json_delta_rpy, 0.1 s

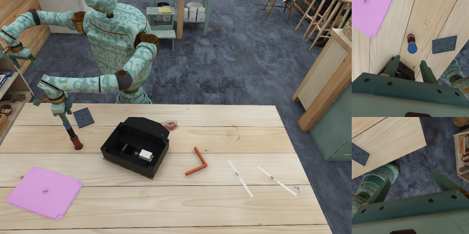R 418 -400 261, 0 0 -100, 34 -94 0, 110. L 578 91 261, -1 0 -100, -81 -58 1, 54. Base. Camera 946 849 1083, -59 -28 -76, -48 88 4

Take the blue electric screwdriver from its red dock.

{"left": {"position": {"x": 2.9, "y": -6.4, "z": 0.2}, "rotation": {"roll": 0.1, "pitch": 0.0, "yaw": -0.3}, "grip": 0.52}}
